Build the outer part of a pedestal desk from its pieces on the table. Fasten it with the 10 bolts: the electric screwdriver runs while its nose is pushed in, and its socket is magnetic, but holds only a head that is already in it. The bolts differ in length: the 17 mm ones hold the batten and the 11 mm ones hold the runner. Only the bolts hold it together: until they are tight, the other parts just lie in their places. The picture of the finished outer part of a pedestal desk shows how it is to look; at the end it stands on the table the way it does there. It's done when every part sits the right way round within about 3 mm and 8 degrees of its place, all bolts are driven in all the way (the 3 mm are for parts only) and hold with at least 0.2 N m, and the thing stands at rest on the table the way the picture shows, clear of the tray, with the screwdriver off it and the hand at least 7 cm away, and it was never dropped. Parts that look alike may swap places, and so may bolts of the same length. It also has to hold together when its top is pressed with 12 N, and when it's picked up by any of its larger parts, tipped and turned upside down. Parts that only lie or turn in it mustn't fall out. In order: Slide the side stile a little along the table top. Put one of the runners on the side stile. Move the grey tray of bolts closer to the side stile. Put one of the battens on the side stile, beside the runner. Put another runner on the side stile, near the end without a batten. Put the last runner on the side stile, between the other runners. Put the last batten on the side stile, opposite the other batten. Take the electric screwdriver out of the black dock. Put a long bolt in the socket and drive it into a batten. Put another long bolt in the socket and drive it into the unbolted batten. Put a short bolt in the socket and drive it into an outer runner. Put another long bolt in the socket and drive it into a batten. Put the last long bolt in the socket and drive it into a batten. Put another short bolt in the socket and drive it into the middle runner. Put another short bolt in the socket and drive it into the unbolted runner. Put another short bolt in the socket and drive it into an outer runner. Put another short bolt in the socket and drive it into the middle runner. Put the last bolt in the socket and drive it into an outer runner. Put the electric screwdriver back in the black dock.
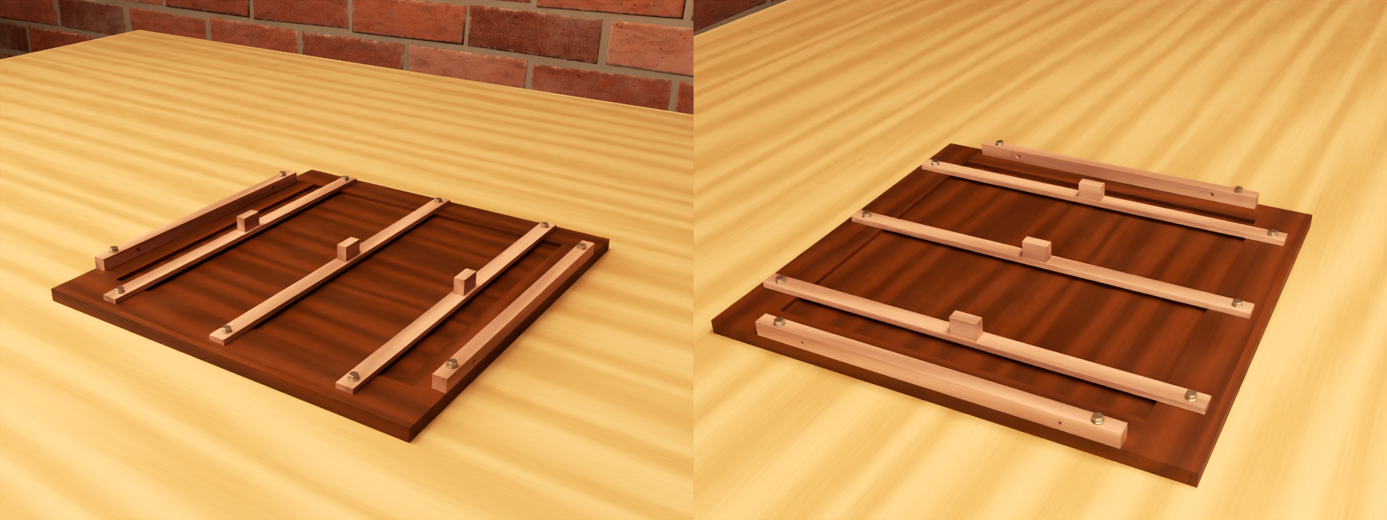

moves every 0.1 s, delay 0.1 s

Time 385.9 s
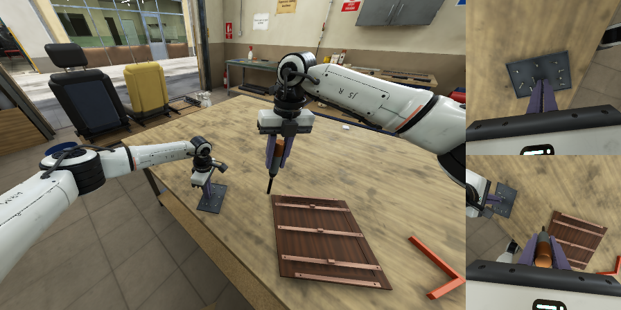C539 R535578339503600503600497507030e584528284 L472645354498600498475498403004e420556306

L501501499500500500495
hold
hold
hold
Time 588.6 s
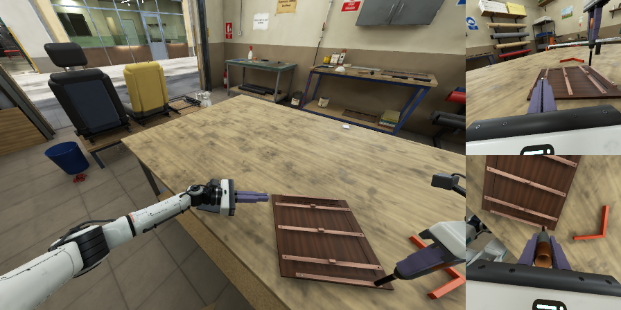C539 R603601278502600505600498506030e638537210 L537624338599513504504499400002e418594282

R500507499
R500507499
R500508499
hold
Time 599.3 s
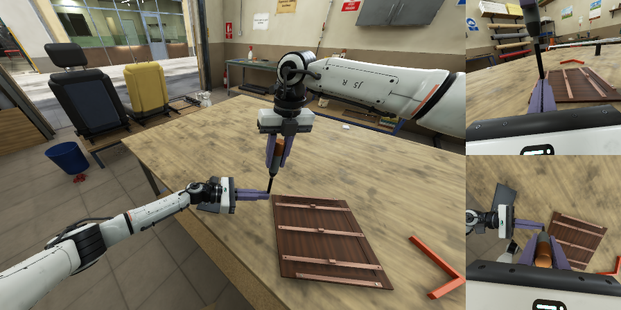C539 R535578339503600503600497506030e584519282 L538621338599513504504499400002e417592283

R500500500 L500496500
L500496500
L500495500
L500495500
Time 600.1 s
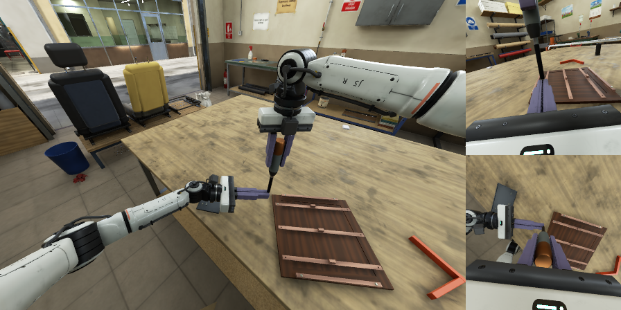C539 R535577339503600503600497506030e583519282 L537620338599514504504499400002e416591283

L501496500500500494500
L501496500500500493500
L501498499500500494500
L501500499
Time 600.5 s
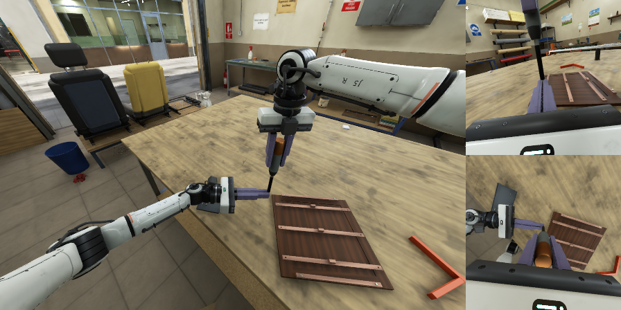C539 R535577339503600504600497507030e583519282 L538619338600507504504499400002e418594282

L501501500
L500502500
L500502500
L500501499500500499500
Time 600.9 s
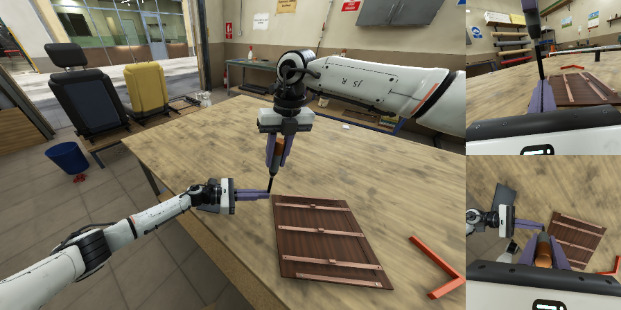C539 R535578339503600504600497506030e583519282 L538620338600505504504499400002e419595281

hold
L500500500
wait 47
L500500500500500500515
L500500500500500500508
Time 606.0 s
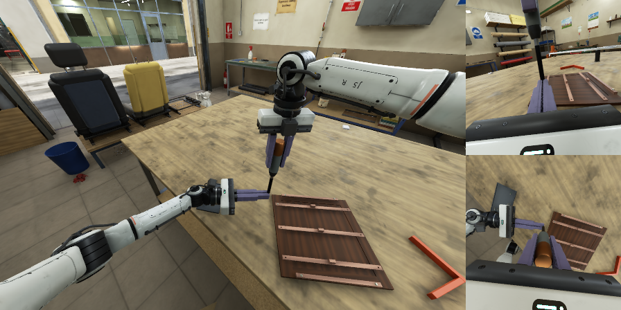C539 R535578339503600503600497506030e583519282 L538620338600504504504499400002e420596281

hold
hold
hold
hold
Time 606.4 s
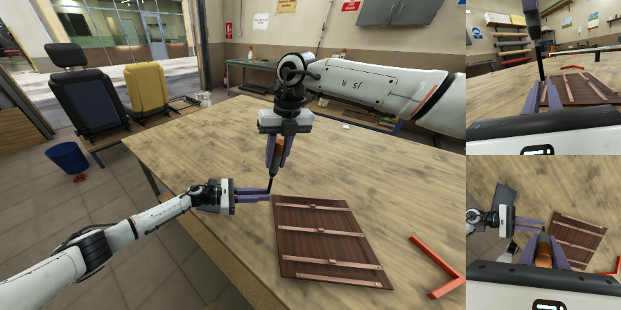C539 R535578339503600503600497506030e583519282 L538620338600504504504499400017e420596281

hold
L495501499
L488503499
L483504499
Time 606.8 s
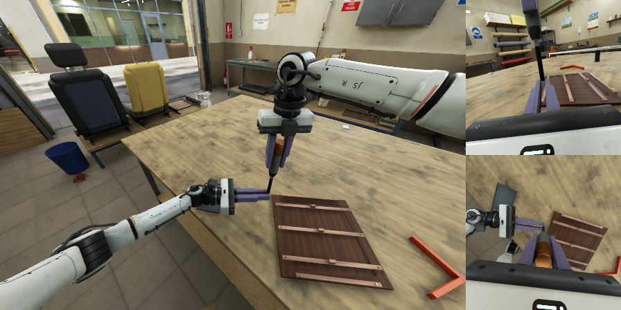C539 R535578339502600503600498507030e584519282 L537620338600504504504499400011e419596280

L483503499
R503502494 L485503501499500504500
R508507485 L487504503497500511500
R513513476 L485506505494499518500
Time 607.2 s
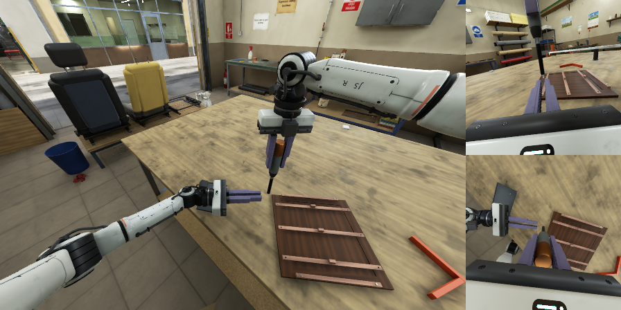C539 R536579338503600504600497506030e585519282 L530622337600507504504498400009e414594279

R516519471 L480508506492499523500
R518523468 L476509508492498526500
R519523467 L474509508492497527500
R515519474e523505486 L474509508491496527500
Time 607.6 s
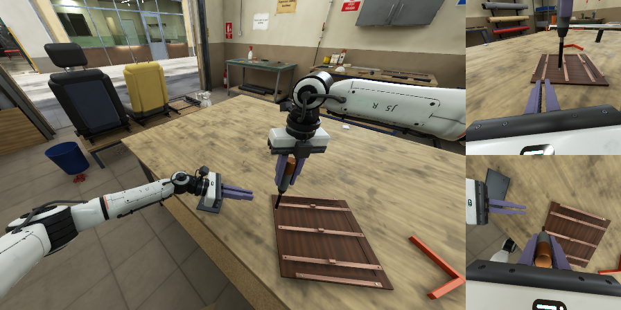C539 R542587326503600504600497506030e599522276 L521626340592539503508490401009e403577288

R509514483 L474509507491496527500
R503510492 L473509507492495527500
R500510498 L472508508493494527500
R500508500 L472507508494494527500
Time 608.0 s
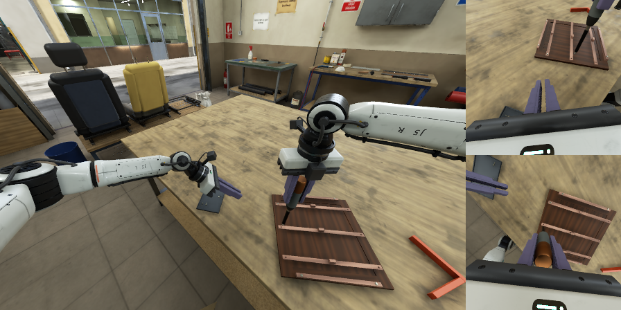C539 R547593318503600504600497506030e606524272 L509629343572569502519483403009e403556298

R500506500 L472506508495493527500
L471506508495493528500
L471506508495493528500e533477515
R500499500e500499500 L473506507497493526500
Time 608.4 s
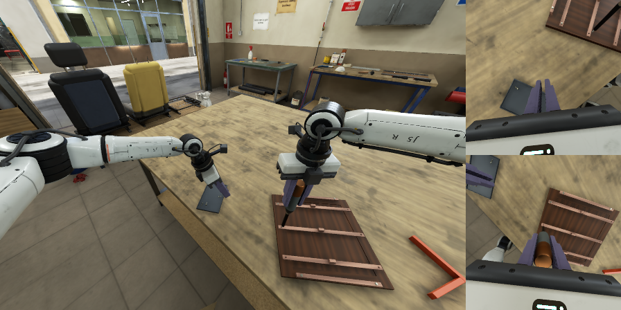C539 R547597318503600503600497506030e606526272 L493633347533594500537487408009e412544305

L475507506498493524500e534490510
L484511504499495516500
L494516501
L499510500
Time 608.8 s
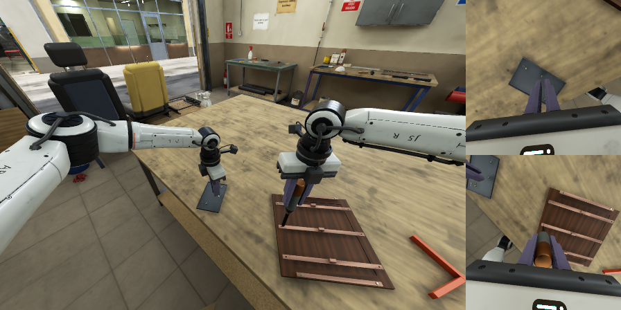C539 R547596318503600503600497506030e606525272 L482635349500600498548498413009e426539309

L500505499
hold
hold
hold
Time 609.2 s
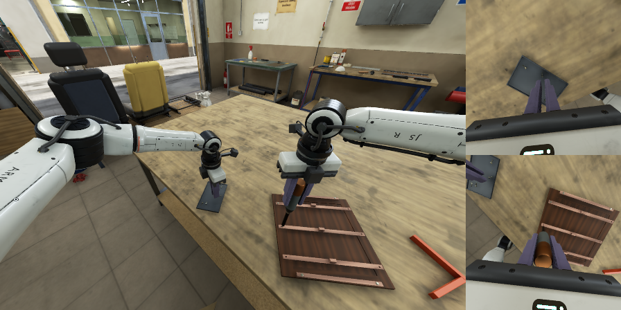C539 R547596318503600503600497506030e606525272 L482638349500600498549499413009e427540310

hold
hold
hold
hold
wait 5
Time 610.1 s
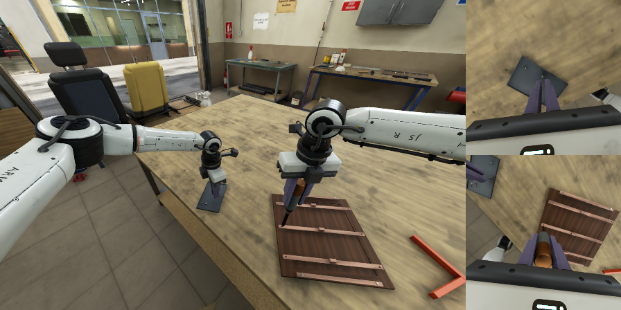C539 R547596318503600503600497506030e606525272 L482638349500600498548498413009e427540309

hold
hold
hold
hold
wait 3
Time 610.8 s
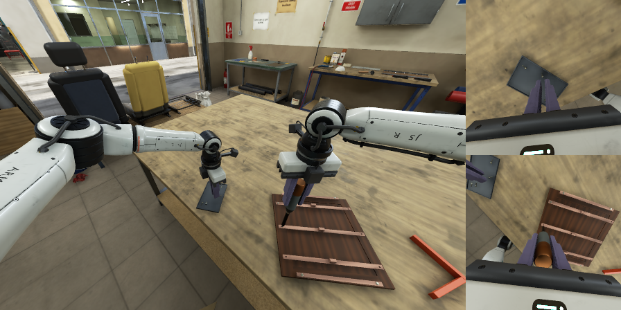C539 R547596318503600503600497506030e606525272 L482638349500600498548498413009e427540309

hold
hold
hold
hold
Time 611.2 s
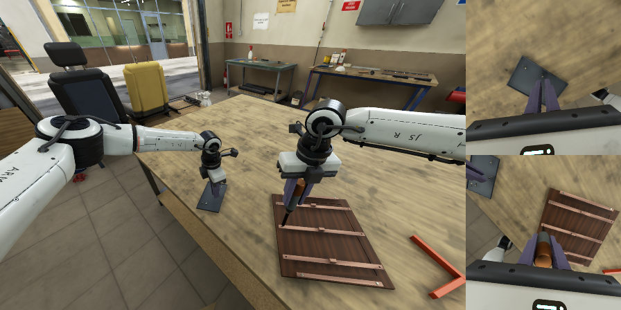C539 R547596318503600503600497506030e606525272 L482638349500600498548498413009e427540309

hold
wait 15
L500501500
L501505501
L502509502
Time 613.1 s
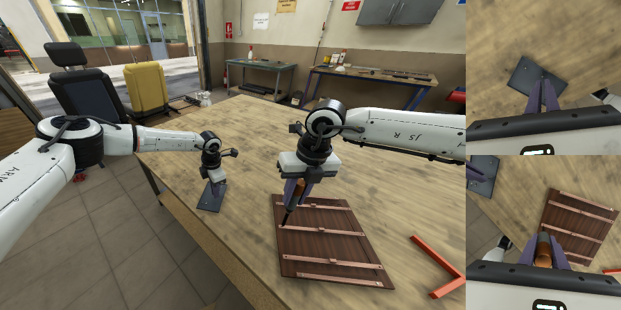C539 R547596318503600503600497506030e606525272 L482638349500600498548498413009e427540310

L502509501500499500500
L502508500
L501506500
L500505501
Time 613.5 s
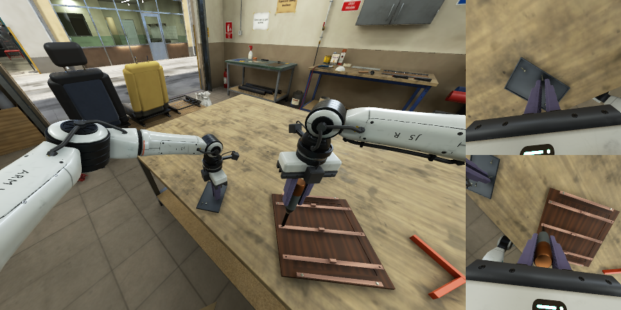C539 R547596318503600503600497506030e606525272 L483642350500600498549498413009e428543310

L500504501
L500503500
hold
L500501499500500500491
hold
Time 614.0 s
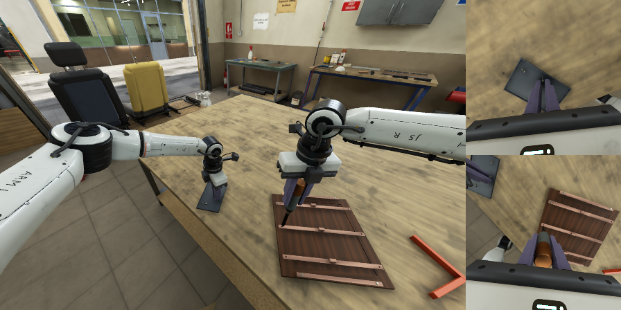C539 R547596318503600503600497506030e606525272 L483643350500600498549499413009e429544310

hold
hold
hold
hold
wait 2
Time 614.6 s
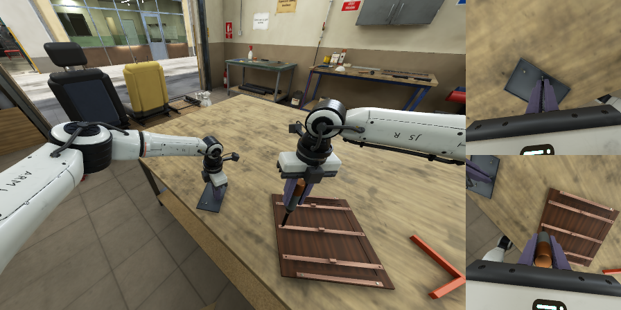C539 R547596318503600503600497506030e606525272 L483643350500600498549499413006e429544310

hold
hold
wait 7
L499499499500499500500
L497494498500497500500
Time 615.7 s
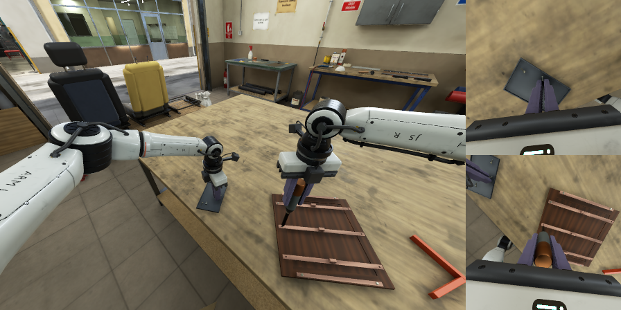C539 R547596318503600503600497506030e606525272 L483643350500600498549499413006e429544310

L496491499500491500500
L497494499499482500500
L497498498499476500500
L496499498500474500500
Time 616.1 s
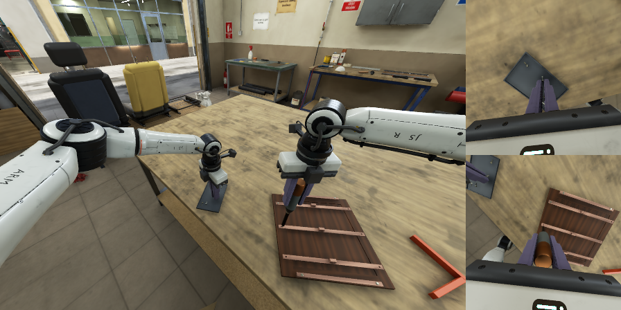C539 R547596318503600503600497506030e606525272 L482641349500600497566498425006e427542310

L495499498501474500500
L495499498500474500500
L495500498500474500500
L496501498500474500500
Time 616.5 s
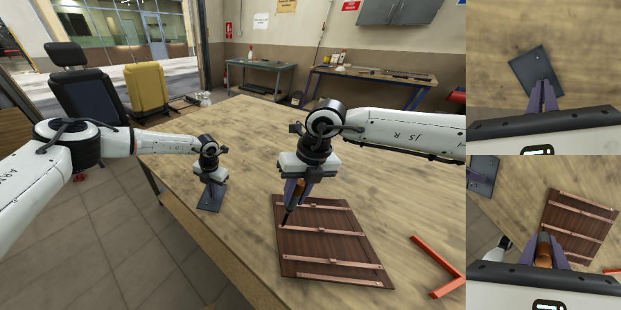C539 R547596318503600503600497506030e606525272 L481641348501600498590498457006e425541309

L496503498500479500500
L497505498500490500500
L498506499500497500500
L499506500
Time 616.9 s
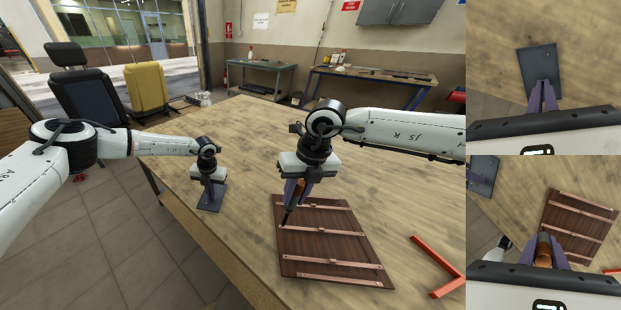C539 R547596318503600503600497506030e606525272 L480642347502600498598498480006e423541309

L500504500500500500514
L501502500500500500504
Le503497501
hold
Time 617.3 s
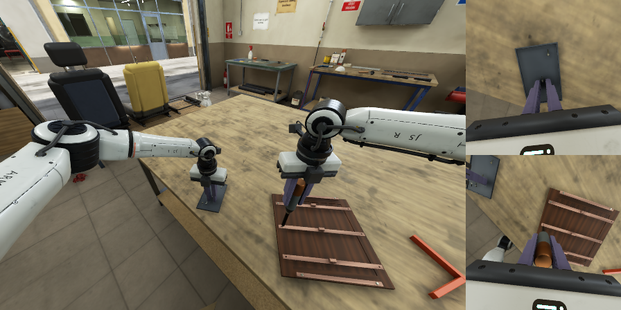C539 R547596318503600504600497506030e606525272 L480643347502600498598498481020e424542309

hold
hold
L500497500
L500490501
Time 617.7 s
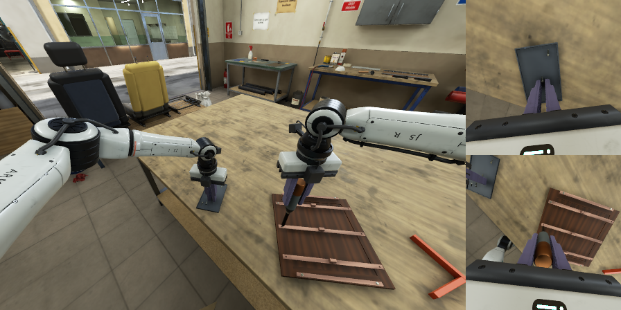C539 R547596318503600503600497506030e606525272 L480643347501600498598498481010e424541309

L501486503500506500500
L500489503500517500500
L500494503500525500500
L500497502500528500500
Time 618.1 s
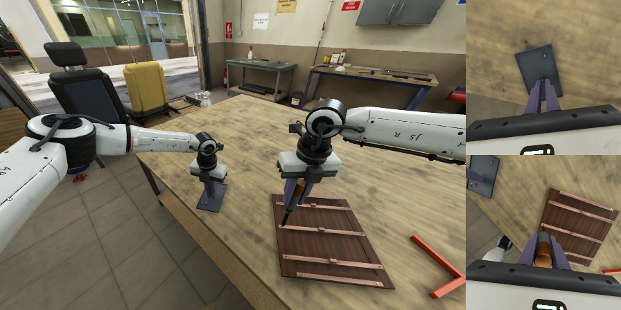C539 R547596318503600503600497506030e606525272 L480639348501600498593498464010e424539309

L500498501500529500500
L500498501500529500500
L500498501500529500500
L500498501500529500500
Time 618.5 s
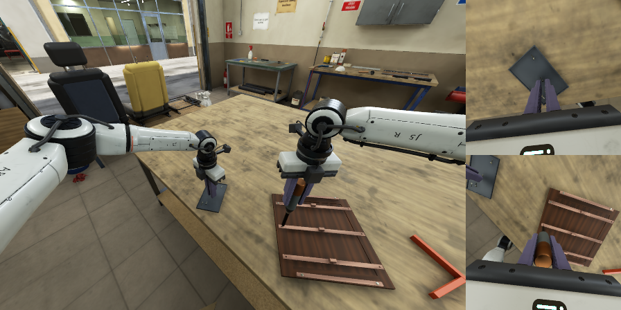C539 R547596318503600503600497506030e606525272 L479638349500600498572498431010e423540309

L501498501500529500500
L501497502500529500500
L501497502500529500500
L501498502500529500500e503497501
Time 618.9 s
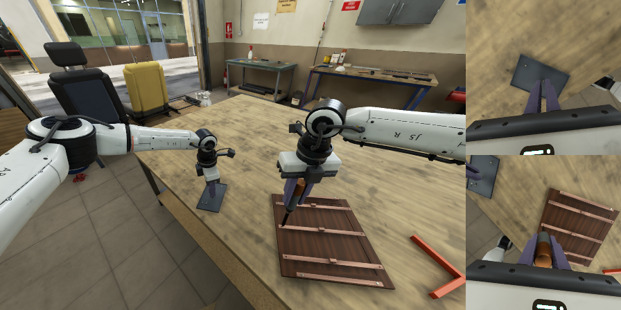C539 R547596318503600503600497506030e606525272 L478636350499600498530498405010e424540309

Re500496500 L500498502500529500500
L500497503500529500500
L501498502500530500500
L500499502500530500500
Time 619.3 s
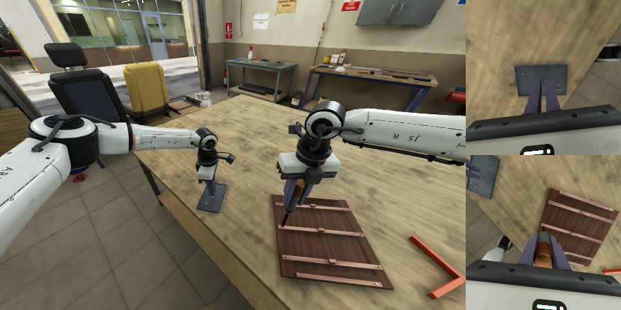C539 R547597318503600503600497506030e606525272 L478636352498600498485498401010e425540309

L500498503500529500500
L500498503500529500500
L501498502500529500500
L501498502500529500500
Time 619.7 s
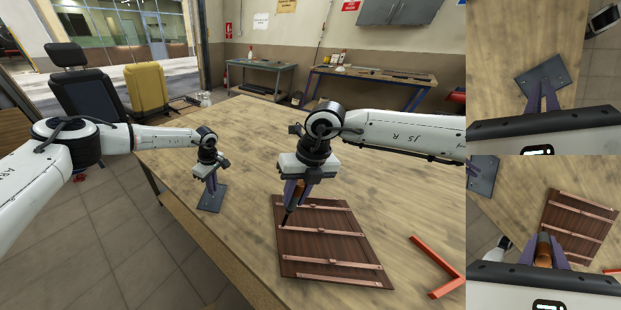C539 R547597318503600503600497506030e606525272 L478636354498600499443498418010e425541309

L501499502500529500500
L500499502500529500500
L500499502500529500500
L500499502500529500500
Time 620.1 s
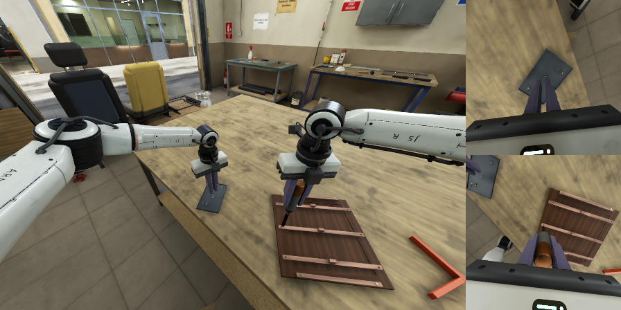C539 R547597318503600503600497506030e606525272 L479635356498600500413498451010e426541309

L501499501500530500500
L500499501500530500500
L500499502500529500500
L500500502501528500500
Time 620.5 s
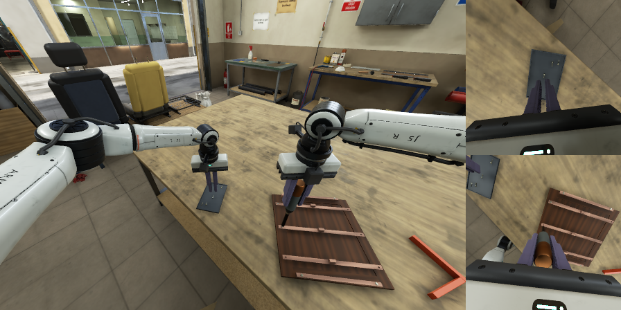C539 R547597318503600503600497506030e606525272 L480635357498600501400498495010e426542309

L500504503501521500500
L500510503500510500500
L500511502
L500506500
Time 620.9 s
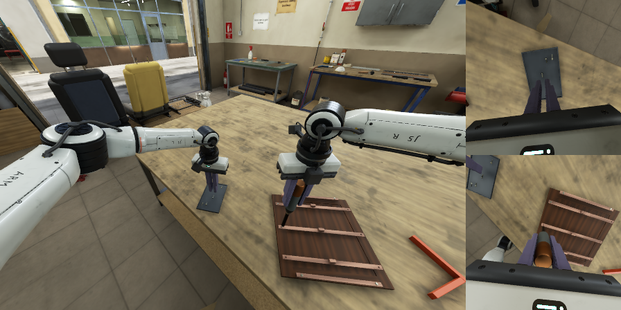C539 R547597318503600503600497506030e606525272 L481637358499600502402499520010e427543309

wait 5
L500500500
hold
hold
hold
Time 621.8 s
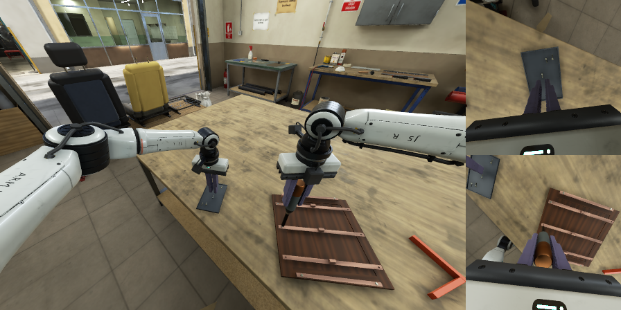C539 R547597318503600503600497506030e606525272 L480638358499600502402498520010e427544309

hold
hold
hold
hold
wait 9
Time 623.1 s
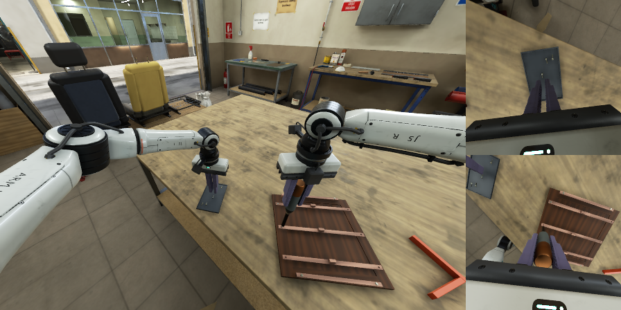C539 R547597318503600503600497506030e606525272 L481638358499600502402498520010e427544309

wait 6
R500500501
R500500503
R500501503
R500502502
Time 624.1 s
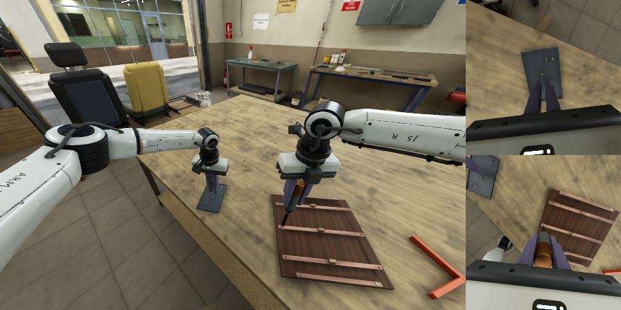C539 R547597319503600503600497506030e605525272 L480638358499600502402498520010e427544309

R500503502
R500502501
R500502500
hold
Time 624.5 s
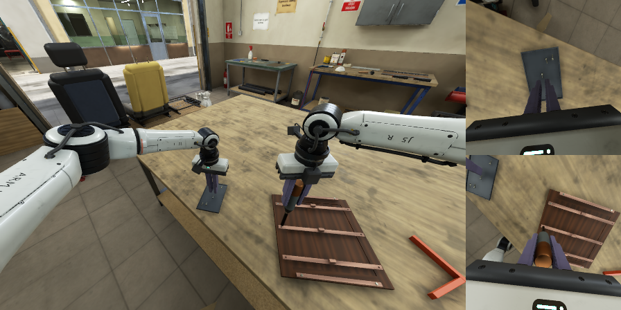C539 R547598319503600503600497506030e605526273 L480638358499600502402498520010e427544309

R500501500 L500503499
R500501500 L500509497
R501501500 L501512496
R501502500 L501510498
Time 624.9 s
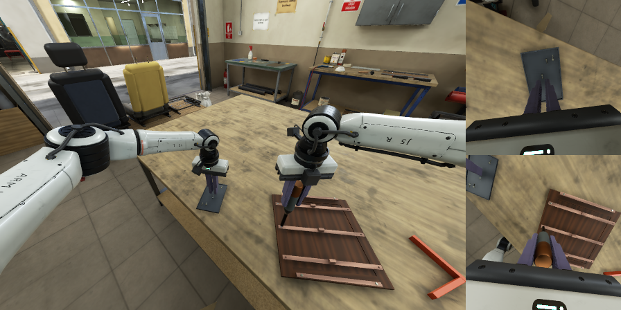C539 R547599319503600503600497506030e605527273 L480640358499600502402498520010e427545309

R500503500 L500508500
R500503500 L499506500
hold
R500500499
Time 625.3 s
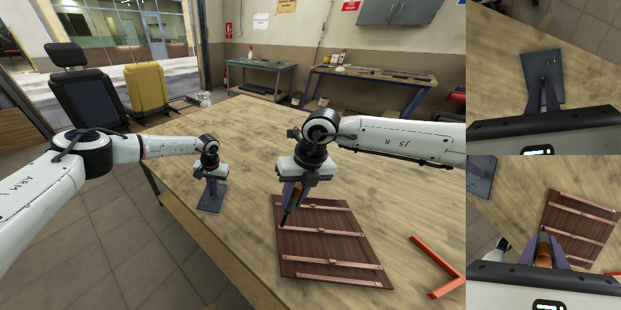C539 R547601319503600503600497506030e605527273 L481644357499600502402498520010e428547309

L500500500500500500497
hold
R500500500 L501500500500500500504
hold
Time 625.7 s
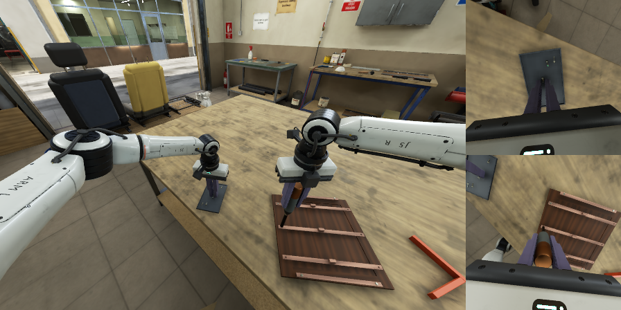C539 R547601319503600504600497506030e605527273 L481644357499600502402498520009e428547309

L500500500
hold
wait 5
R500501499 L500500499
R500503498 L499500497
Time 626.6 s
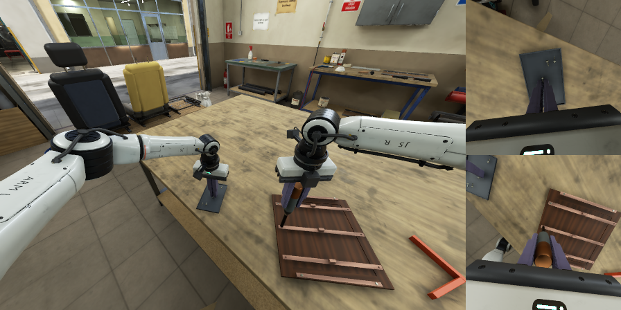C539 R547601319503600504600497506030e605527273 L481644357499600502402498520004e428547309

R500506498 L499500497
R501507498 L499500498
R501506498 L500501499
R500506498 L500502499500500500495
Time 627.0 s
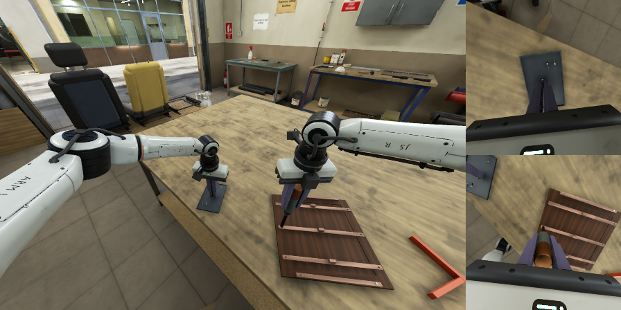C539 R547602319503600505600497506030e606528273 L480644356499600502402498520004e427547309

hold
R500506498
R501506498
hold
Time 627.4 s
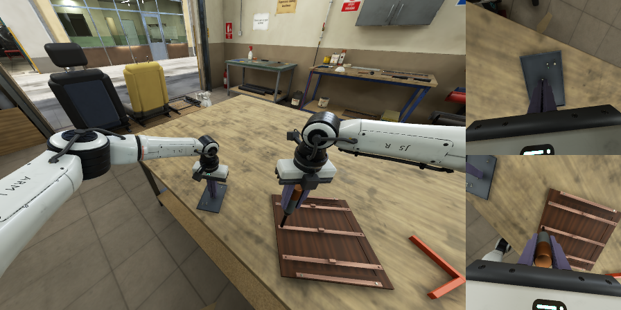C539 R547602319503600505600497506030e606528273 L480644356499600502402498520002e427547309

R501506498
hold
R501506499
hold
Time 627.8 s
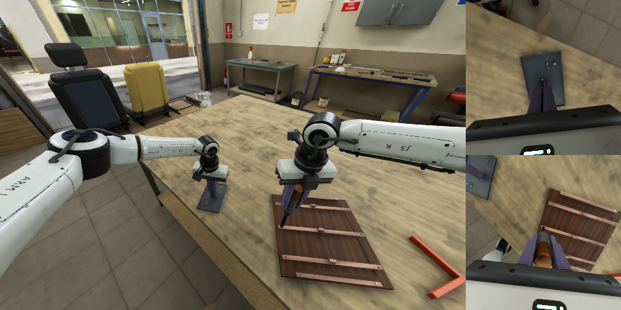C539 R547602319502600505600497506030e606528273 L480644356499600502402498520002e427547309

R501506499
hold
hold
hold
